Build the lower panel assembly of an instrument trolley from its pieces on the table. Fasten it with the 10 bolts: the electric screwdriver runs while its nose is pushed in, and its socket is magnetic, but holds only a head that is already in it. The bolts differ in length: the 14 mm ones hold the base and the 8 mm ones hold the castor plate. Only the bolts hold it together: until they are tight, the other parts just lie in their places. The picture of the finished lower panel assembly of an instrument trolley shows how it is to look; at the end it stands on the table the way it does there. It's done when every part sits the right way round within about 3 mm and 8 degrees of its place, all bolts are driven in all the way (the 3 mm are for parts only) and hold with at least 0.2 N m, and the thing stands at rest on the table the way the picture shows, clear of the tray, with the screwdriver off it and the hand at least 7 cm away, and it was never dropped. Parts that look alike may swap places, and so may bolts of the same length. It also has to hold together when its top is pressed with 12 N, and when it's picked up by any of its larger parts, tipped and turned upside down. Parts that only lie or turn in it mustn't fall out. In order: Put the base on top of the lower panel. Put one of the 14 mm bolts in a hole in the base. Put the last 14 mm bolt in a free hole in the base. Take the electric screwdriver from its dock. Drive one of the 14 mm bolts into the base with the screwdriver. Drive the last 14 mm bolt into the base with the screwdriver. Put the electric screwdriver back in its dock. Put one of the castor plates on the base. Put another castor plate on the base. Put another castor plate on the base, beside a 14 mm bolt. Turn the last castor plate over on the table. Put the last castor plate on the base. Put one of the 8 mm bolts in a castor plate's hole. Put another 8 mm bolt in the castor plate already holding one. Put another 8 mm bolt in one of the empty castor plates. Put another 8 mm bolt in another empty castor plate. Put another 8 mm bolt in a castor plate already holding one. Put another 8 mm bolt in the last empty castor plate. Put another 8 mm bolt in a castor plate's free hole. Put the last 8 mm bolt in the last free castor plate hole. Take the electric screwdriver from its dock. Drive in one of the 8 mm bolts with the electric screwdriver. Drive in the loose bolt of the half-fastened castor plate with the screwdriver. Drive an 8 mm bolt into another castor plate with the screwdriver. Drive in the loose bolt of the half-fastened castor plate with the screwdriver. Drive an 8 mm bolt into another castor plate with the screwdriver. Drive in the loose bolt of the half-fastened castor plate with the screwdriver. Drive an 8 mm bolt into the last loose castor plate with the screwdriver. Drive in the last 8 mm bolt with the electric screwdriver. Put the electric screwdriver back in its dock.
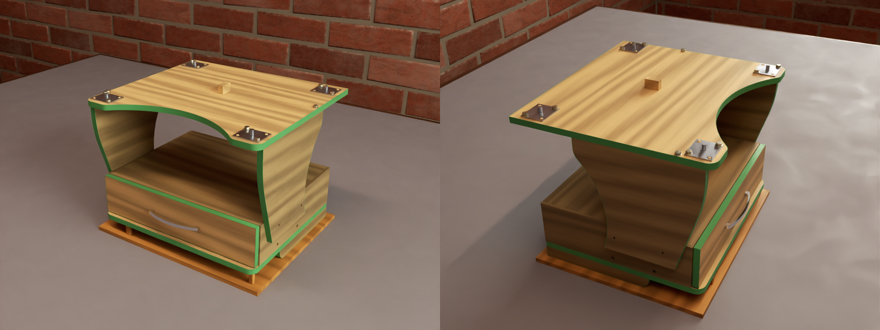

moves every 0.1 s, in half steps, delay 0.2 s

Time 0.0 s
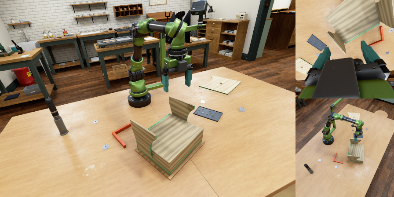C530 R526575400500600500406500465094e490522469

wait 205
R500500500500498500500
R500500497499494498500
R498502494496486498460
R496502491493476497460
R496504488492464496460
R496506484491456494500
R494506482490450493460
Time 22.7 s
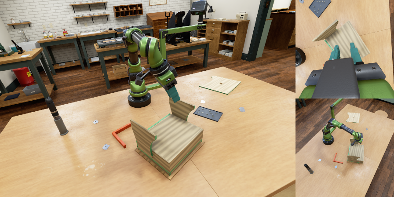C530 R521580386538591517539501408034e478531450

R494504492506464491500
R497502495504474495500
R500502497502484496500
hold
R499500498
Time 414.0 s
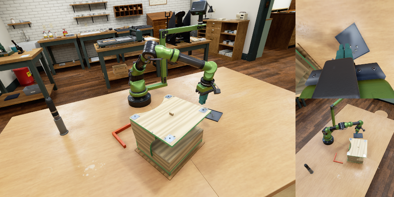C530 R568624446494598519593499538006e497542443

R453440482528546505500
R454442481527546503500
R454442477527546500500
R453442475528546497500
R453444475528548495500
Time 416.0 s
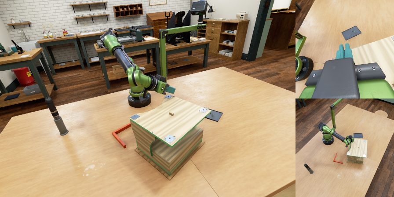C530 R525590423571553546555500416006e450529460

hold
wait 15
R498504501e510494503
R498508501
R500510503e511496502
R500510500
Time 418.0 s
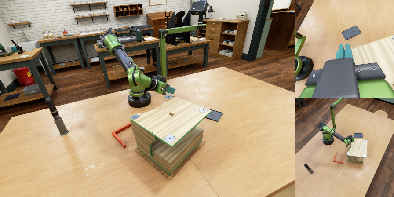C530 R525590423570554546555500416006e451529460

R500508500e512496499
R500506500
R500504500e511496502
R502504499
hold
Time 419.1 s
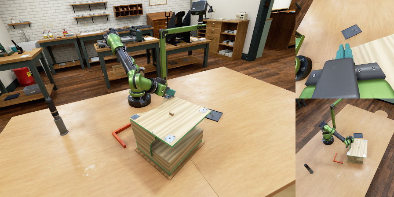C530 R525593423571554546555500416006e454528459

hold
R498500501
hold
R499502498
hold
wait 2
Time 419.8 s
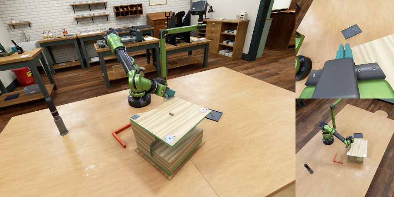C530 R525594423571553546555500416006e454528459

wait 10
R499500498500500500514
R499500498500500500506
hold
hold
hold
hold
hold
hold
hold
hold
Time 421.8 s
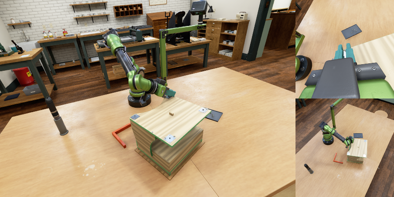C530 R525594423571553546555500416012e454528459

hold
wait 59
R500496500
R503492500
R504486502498502504500
R511484505494504509500
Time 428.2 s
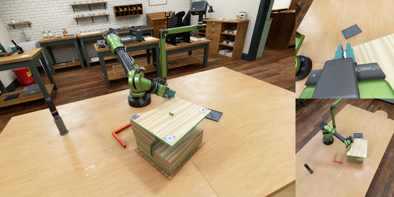C530 R525593423571554546555500416012e454528459

R521486509490504517500
R535494514484506526500
R546504519480510537500
R551514520477514544500
R550524518477516544500
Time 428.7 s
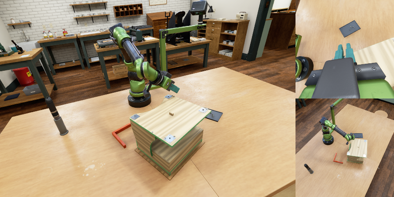C530 R532591426560572535550501413012e465521470

R550532518480522541500
R554540518484530533500
R560548518489536525500
R564558521494544516500
R568566523497550507500
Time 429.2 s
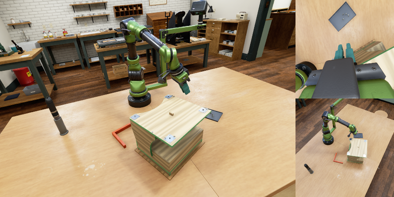C530 R547601431536593511528501404012e476518476

R569568524500552500500
R567566525501550494500
R566562524500546486500
R564560521495540476500
R562556517493532466500
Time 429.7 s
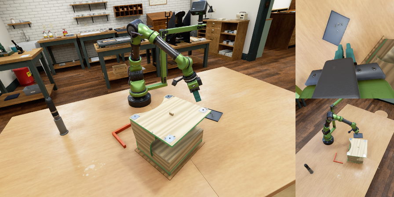C530 R566618437538592494484500401012e487521471

R562550517489526457500
R563542519486520453500
R560536518485516454500
R547534511485512462500
R531530505486510471500
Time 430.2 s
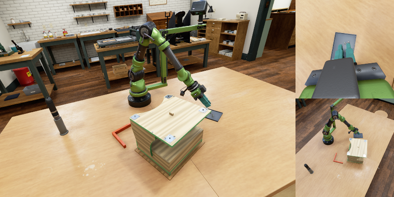C530 R583631443566571474463501407012e504526472

R515524504492506481500
R507518503496502491500
R503512500
R502506499
hold
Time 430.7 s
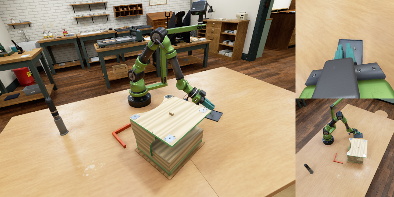C530 R588637444574558466459500409012e514532470

hold
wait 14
R500502500
R500504500
R499506498
R497512500
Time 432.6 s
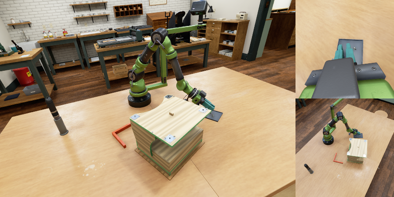C530 R588637444574558466459500409012e515533469

R498516501
R500520500
R500518500
R497516500
R498510501
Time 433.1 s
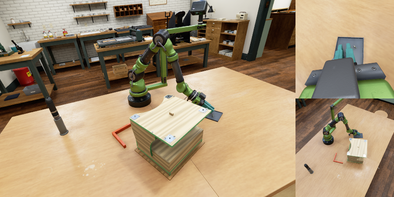C530 R587641444574558466459500409012e517536467

R500508500
hold
hold
R500500500500502500488
hold
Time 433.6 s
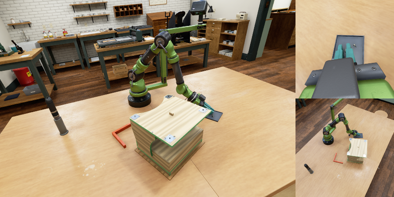C530 R587643444574558466459500409012e518537466

hold
hold
hold
hold
hold
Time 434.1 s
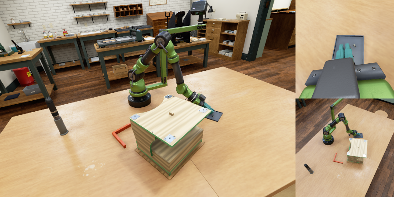C530 R587643444574558466458500409006e518537467

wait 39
R500498500
R498490501
R496478501503502505500
R492468496507504513500
R485454493509510523500
R477448492514514529500
R475452493517516530500
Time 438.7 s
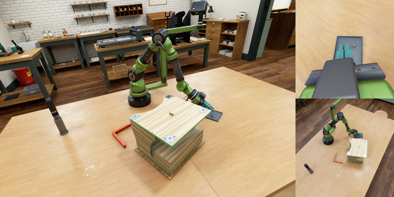C530 R586638443569564466456500410006e512530473

R478456496516514526500
R480458500516512523500
R480462500517512520500e487488544
R479466495514514519500e479490508
R473468487511518519500
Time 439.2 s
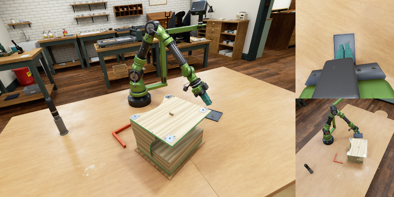C530 R580625443548583470445501416006e506522491

R475468489512516516500e483494497
R473464493513518518500e481492494
R460448489517530520500e471490491
R447438488518542519500
R440438484519548516500e468490493
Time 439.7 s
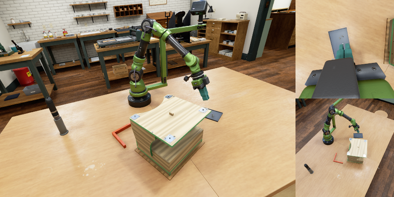C530 R573615440528592474432501427006e500520489

R437442481518552512500
R434448476517554510500
R434456476516552508500
R434462476516552506500
R434464476517554503500
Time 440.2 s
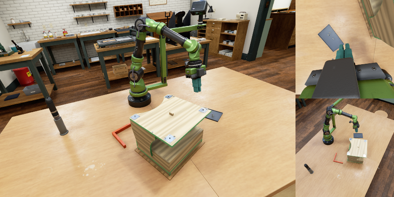C530 R556599435507598483406500466006e492518489

R430468474518554502500
R426474472517552500500
R423482472516552498500
R417488471518550497500
R413494469519546496500
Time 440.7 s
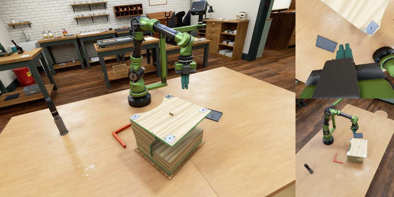C530 R537590428500600497401501515006e487517488

R418500468518540494500
R433508472514530495500
R452514481509520496500
R473516490505510497500
R488514497502504499500
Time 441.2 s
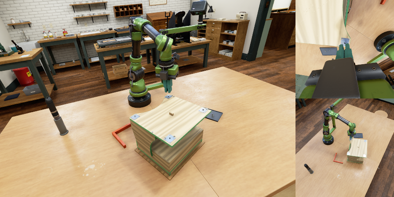C530 R516590420506599512413500550006e485517484

R494510499
R498506501
R500502500
hold
hold
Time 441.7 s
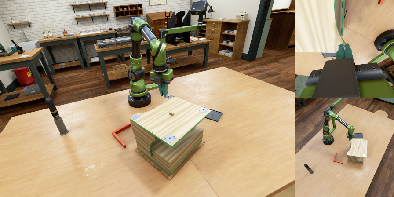C530 R514593419508599513415500553006e485517484

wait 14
R500504500
R502510499
R500512497
R500512500
R500508500
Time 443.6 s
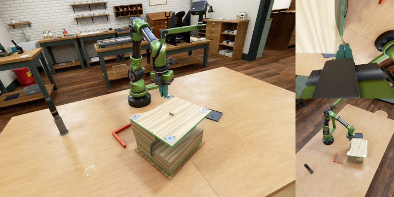C530 R514595419508599513415500553006e486517483

R500506500
R500504500
hold
hold
hold
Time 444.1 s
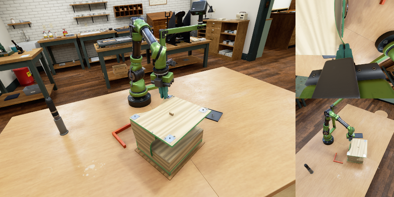C530 R514596419508599513415500553006e486517483

R502502499
hold
hold
hold
R501502502
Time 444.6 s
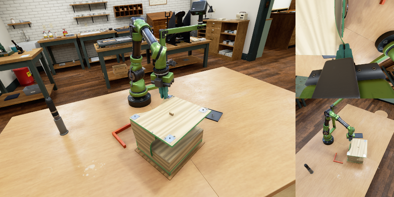C530 R514596419508599513415500553006e486518483

hold
R500502500
hold
hold
R499500498
hold
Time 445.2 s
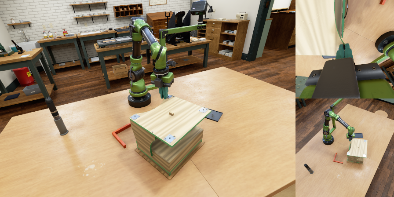C530 R514597419508599513415500553006e486517483

R500502500
hold
hold
hold
hold
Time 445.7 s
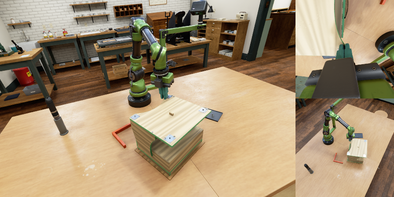C530 R514597419508599513415500553006e486518483

hold
hold
hold
hold
hold
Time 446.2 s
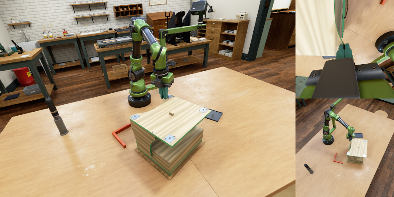C530 R514597419508599513415500553006e486517483

hold
R500500500500500500515
R500500500500500500506
hold
hold
hold
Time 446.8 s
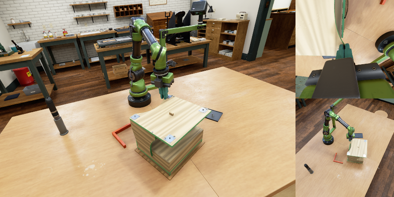C530 R514597419508599513415500553006e486517483

hold
hold
hold
hold
hold
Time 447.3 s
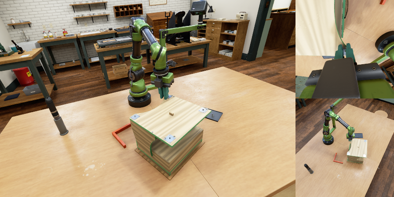C530 R514597419508599513415500553012e486517483

hold
hold
hold
hold
hold
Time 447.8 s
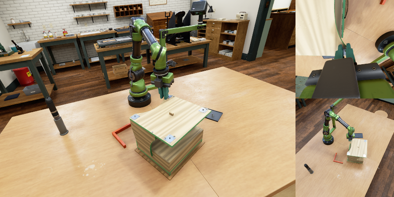C530 R514597419508599513415500553012e486517483

hold
hold
hold
hold
hold
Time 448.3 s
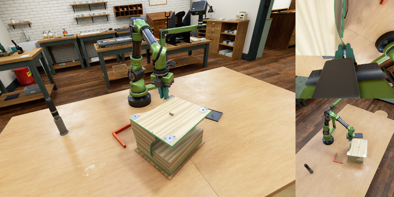C530 R514597419508599513415500553012e486517483

hold
hold
hold
hold
hold
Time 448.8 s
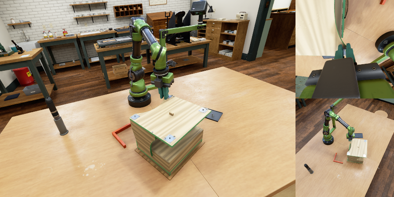C530 R514597419508599513415500553012e486517483

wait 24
R500496500
R500492500
R507484503500498500500
R517480507500494500500
R538480512500488500500
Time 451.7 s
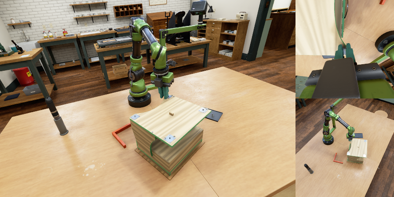C530 R514596419508599513415500553012e486517483

R560484518500482500500
R579494527498476501500
R591506531498470501500
R595522533498468501500
R595536533497470500500
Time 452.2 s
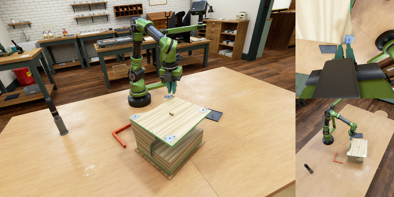C530 R529592424505599513408500538012e490518483

R591546531497470500500e554518493
R586554527497470500500
R581562523499470498500
R576570520499470498500
R570574519497468500500
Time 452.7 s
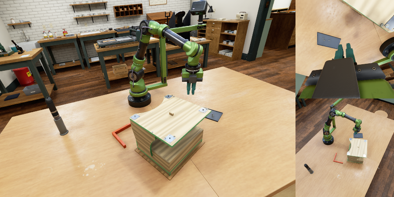C530 R553604432500599512401499510012e505524480

R566578519497470500500
R563582516496470498500
R560582516498470497500
R552574514499474498500
R543562511499480498500
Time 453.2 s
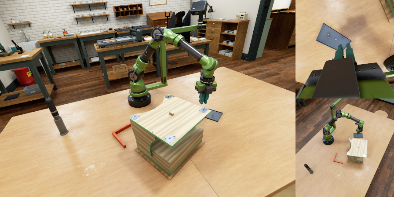C530 R572625438497599510402499481012e521535476

R527546507499486498500
R513532505499492498500
R504518502
R501508502
R500504500
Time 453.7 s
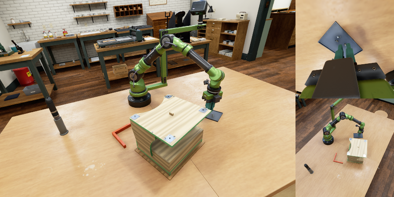C530 R580638440497600509406500467012e527541474

hold
hold
hold
hold
hold
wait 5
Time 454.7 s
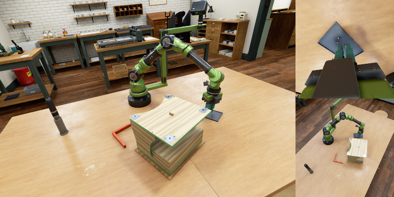C530 R580639440497600509405500467012e527541474

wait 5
R500502500
R498504501
R498510501500502500500
R500512500
R499516498500504500500
R500518497500504500500
R499518498500504500500
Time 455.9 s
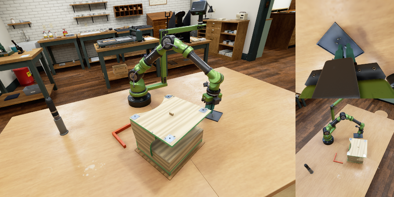C530 R580642440497600509405500470012e528542473

R500514500
R500512500500502500500
R500510500
R500506500
R500504500
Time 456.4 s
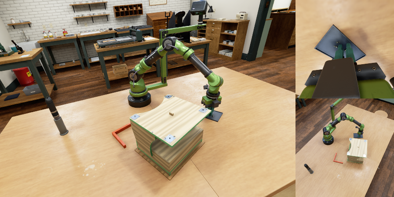C530 R580645440497600509404500471012e529544472

hold
R500502500
R500502500500500500488
hold
hold
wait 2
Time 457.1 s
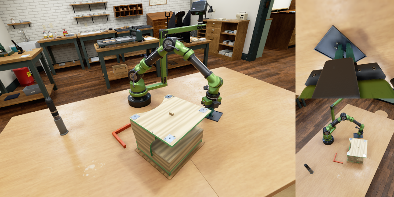C530 R580646440497600509404500471008e529544472

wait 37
R500500500
R500498500
R500492500
R497480500497502500500
R495466496494504499500
R490448493492508499500
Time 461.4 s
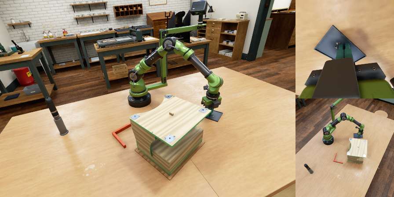C530 R580645440497600509404500472006e529543473

R485430489488514497500
R480416482483518497500
R473408475480520497500
R466406473479520498500
R459410470477520499500e442456522
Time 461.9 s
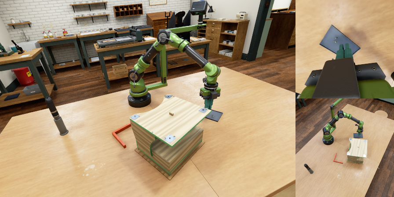C530 R575624436501600495401500485006e519532481

R455414468477522499500
R449418467478522501500e443466516
R442424463478520501500
R434430459478520501500
R427438456478522504500
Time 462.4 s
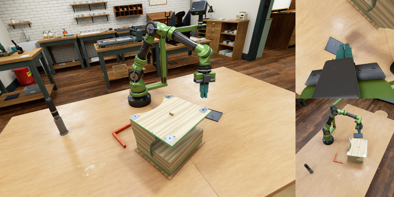C530 R563603428499597476400500503006e503522486

R423444454479522505500
R419454449479522505500
R415464447479522505500
R411474448477520506500
R410480446477520506500
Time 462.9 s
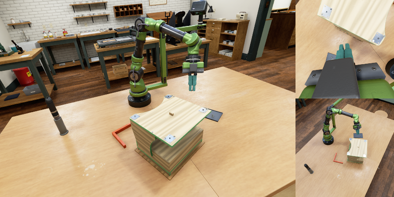C530 R543588415490590458403500523006e491517490

R409486445479522508500
R409490445480522510500
R406496444480522510500
R405502447480520510500
R404506448480520510500
